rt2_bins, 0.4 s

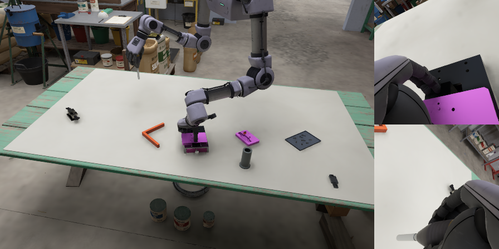R 420 -269 231, 5 -29 -96, 77 62 -15, 23, tips 14 27 125, 22 65 126, 5 64 125, -12 58 122, -31 59 109. L 286 240 47, -9 -1 -100, -11 99 0, 71, tips 15 -6 124, 24 -86 125, 5 -97 124, -11 -41 64, -27 -38 58. Base. Camera 667 1178 827, -29 -76 -58, -94 35 1

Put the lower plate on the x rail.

0 128 128 128 128 128 128 233 128 128 127 128 128 128 128 128 128 128 128 128 128 128 128 128 128 136 128 128 128 80 129 127 128 128 128 128 128 133 128 128 128 128 128 128 128 128 128 128
